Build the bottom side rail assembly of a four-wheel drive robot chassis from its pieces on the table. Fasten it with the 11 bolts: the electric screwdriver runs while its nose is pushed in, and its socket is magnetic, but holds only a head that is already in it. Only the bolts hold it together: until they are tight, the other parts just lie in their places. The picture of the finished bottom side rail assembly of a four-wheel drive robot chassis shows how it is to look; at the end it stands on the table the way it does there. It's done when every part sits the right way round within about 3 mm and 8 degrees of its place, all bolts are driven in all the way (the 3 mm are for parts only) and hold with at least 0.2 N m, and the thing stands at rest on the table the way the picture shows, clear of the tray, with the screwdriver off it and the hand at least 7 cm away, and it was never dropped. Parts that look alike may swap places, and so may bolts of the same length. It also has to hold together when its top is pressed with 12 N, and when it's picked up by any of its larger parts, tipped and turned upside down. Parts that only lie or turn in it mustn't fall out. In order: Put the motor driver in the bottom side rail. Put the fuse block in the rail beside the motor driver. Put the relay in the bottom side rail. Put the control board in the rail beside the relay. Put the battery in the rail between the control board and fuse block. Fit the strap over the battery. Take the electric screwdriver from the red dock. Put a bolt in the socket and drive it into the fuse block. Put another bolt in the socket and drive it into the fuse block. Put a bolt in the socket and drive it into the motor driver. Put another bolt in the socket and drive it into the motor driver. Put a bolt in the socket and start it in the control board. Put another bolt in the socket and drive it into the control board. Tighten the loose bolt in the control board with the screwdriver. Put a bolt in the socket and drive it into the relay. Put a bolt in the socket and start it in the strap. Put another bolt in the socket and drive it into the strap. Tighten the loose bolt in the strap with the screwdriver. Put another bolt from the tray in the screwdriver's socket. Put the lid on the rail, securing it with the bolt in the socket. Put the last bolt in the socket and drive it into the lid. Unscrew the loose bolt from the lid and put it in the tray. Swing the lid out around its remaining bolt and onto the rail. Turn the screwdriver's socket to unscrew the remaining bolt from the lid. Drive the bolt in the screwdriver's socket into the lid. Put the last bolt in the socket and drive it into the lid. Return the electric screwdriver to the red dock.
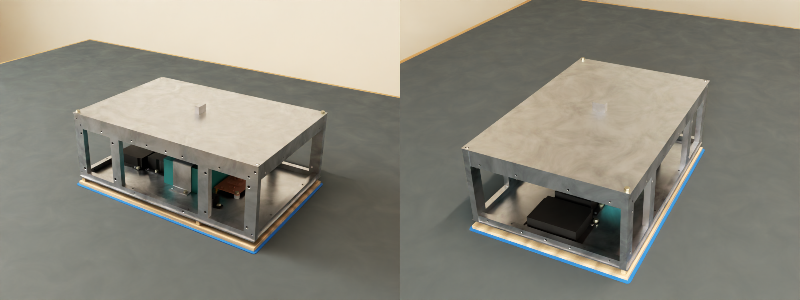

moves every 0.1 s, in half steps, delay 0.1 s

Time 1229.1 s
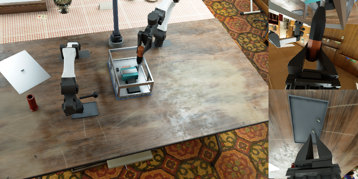C551 R454821463501600503552502415013 L534779542461530413591501459034

hold
hold
hold
hold
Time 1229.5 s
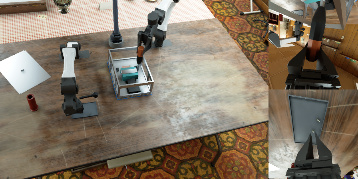C551 R454821463501600503552502415013 L534779542461530413591501459034

hold
hold
hold
hold
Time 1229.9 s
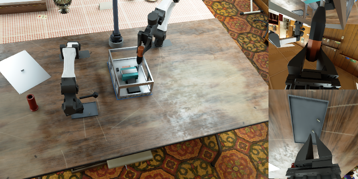C551 R454821463501600503552502415013 L534779542461530413591501459034

hold
hold
hold
hold
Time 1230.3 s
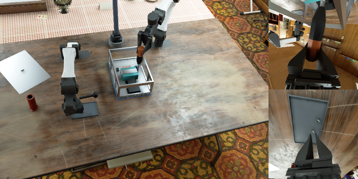C551 R454821463501600503552502415013 L534779542461530413591501459034

hold
hold
hold
hold
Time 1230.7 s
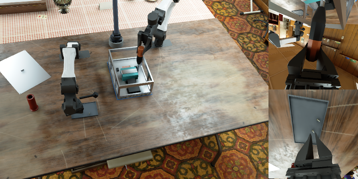C551 R454821463501600503552502415013 L534779542461530413591501459034

hold
hold
hold
hold
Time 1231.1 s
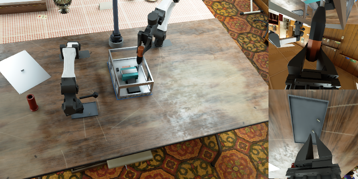C551 R454821463501600503552502415013 L534779542461530413591501459034

R502500501500496500500
R502500501500492500500
R502500501500488500500
R504502502499482502500
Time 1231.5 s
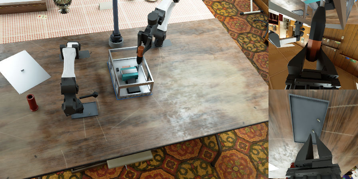C551 R454821463501600503555502416013 L534779542461530413591501459034

R504502502498478504500
R503502504498476504500
R503502504499480502500
R502502501499486502500
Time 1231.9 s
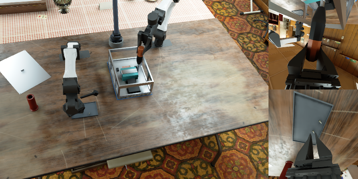C551 R454821464499600502566502424013 L534779542461530413591501459034

hold
hold
R500502500
hold
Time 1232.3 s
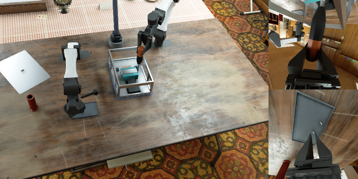C551 R454822464498600501569502427013 L534779542461530413591501459034

hold
hold
hold
hold
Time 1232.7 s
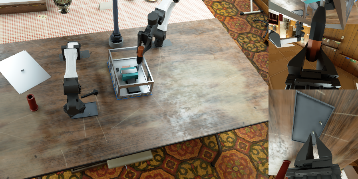C551 R455822464498600501569502427013 L534779542461530413591501459034

hold
hold
hold
hold
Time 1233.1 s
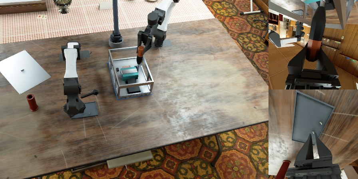C551 R455822464498600501569502427013 L534779542461530413591501459034

hold
hold
hold
hold
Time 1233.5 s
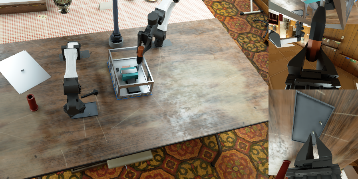C551 R455822464498600501569502427013 L534779542461530413591501459034

hold
hold
hold
hold
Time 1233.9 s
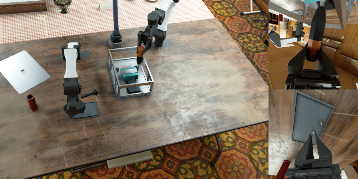C551 R455822464498600501569502427013 L534779542461530413591501459034

hold
hold
hold
hold
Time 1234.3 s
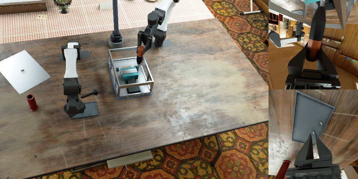C551 R455822464498600501569502427013 L534779542461530413591501459034

hold
hold
hold
R500504500500498500500
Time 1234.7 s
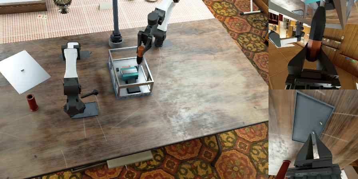C551 R455822464498600501569502427013 L534779542461530413591501459034

R502510501
R504516502500496500500
R504518502
R502514501
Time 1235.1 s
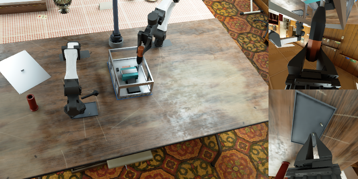C551 R455824464498600502569502428013 L534779542461530413591501459034

hold
hold
hold
hold
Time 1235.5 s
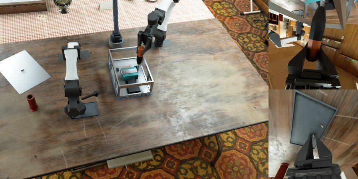C551 R455825464498600501570502428013 L534779542461530413591501459034

hold
hold
hold
R500500500499500502497
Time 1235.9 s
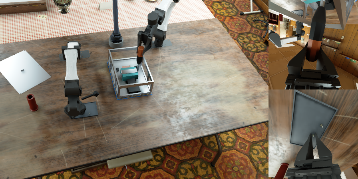C551 R455825464498600501570502428013 L534779542461530413591501459034

hold
R500500500500500500497
hold
R502498501
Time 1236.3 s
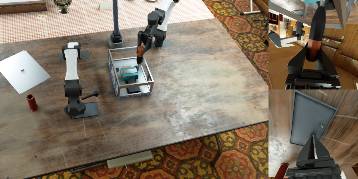C551 R455825464498600501570502428006 L534779542461530413591501459034

hold
hold
hold
hold
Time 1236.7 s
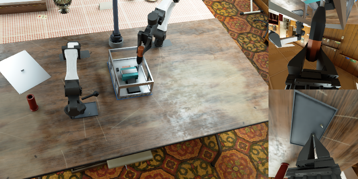C551 R455825464498600501570502428006 L534779542461530413591501459034

hold
hold
hold
hold
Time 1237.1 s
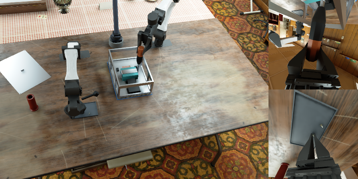C551 R455825464498600501570502428006 L534779542461530413591501459034

hold
hold
hold
hold
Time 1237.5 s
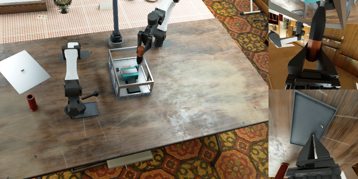C551 R455825464498600501570502428006 L534779542461530413591501459034

hold
hold
hold
R500494500
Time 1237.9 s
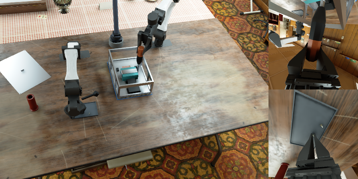C551 R455825464498600501570502428006 L534779542461530413591501459034

R500490500
R500486500
R500488500500504500500
R500494500500510500500
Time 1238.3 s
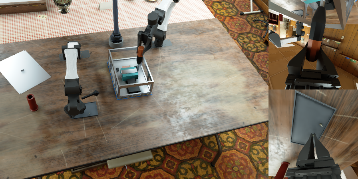C551 R455824464498600501570502428006 L534779542461530413591501459034

R500498500500518500500
R502500501500526500500
R500500500500532500500
R501500498500534500500
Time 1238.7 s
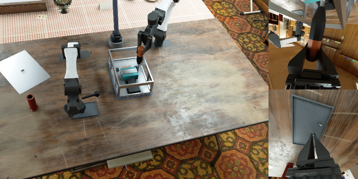C551 R455824464498600502560503420006 L534779542461530413591501459034

R501502498500532500500
R501506498500528500500
R501508498498520499500
R503508499
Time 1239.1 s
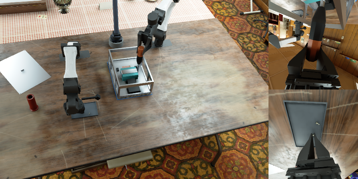C551 R455824464499600503543503410006 L534779542461530413591501459034

R502506501500504500500
R500504500
hold
hold
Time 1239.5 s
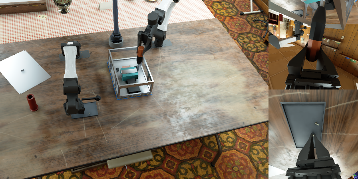C551 R456825464499600502540502409006 L534779542461530413591501459034

hold
hold
hold
hold
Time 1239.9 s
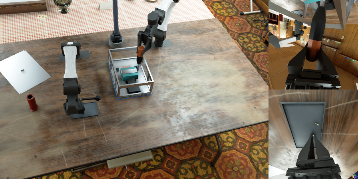C551 R456825464499600502540502409006 L534779542461530413591501459034

hold
R500500500500500500506
hold
hold
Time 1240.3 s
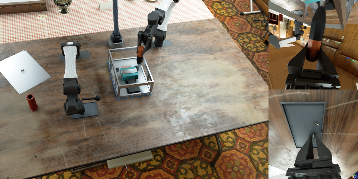C551 R456825464499600502540502409012 L534779542461530413591501459034

hold
hold
hold
hold
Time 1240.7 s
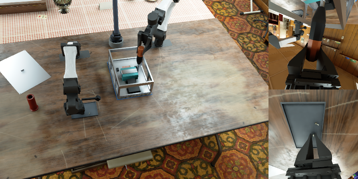C551 R456825464499600502540502409012 L534779542461530413591501459034

R500496500
R500490500
R500488500
R502486501
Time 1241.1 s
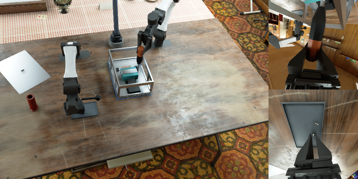C551 R456824464499600502540502409012 L534779542461530413591501459034

R500486500
R498488499
R496492498501500498500
R495496497502500496500
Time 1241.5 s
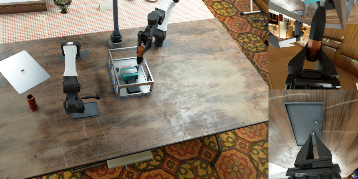C551 R456822464499600502540502409012 L534779542461530413591501459034

R491500495503500495500
R490500497
hold
R498500499501500498500
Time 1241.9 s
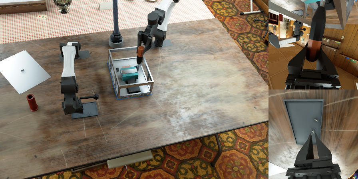C551 R454821463501600503540502409012 L534779542461530413591501459034

hold
hold
hold
hold
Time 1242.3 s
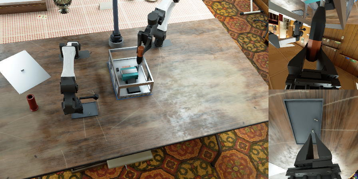C551 R454821463502600503540502409012 L534779542461530413591501459034

hold
hold
hold
hold
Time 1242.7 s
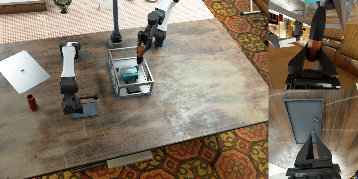C551 R454821463502600503540502409012 L534779542461530413591501459034

hold
hold
hold
hold
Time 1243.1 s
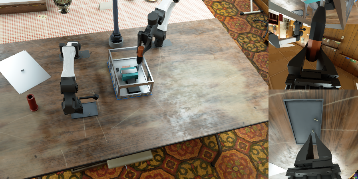C551 R454821463502600503540502409012 L534779542461530413591501459034

hold
hold
hold
hold
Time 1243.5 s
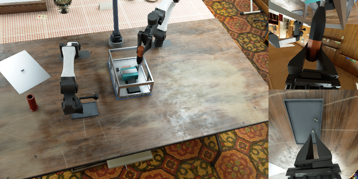C551 R454821463502600503540502409012 L534779542461530413591501459034

hold
hold
hold
hold
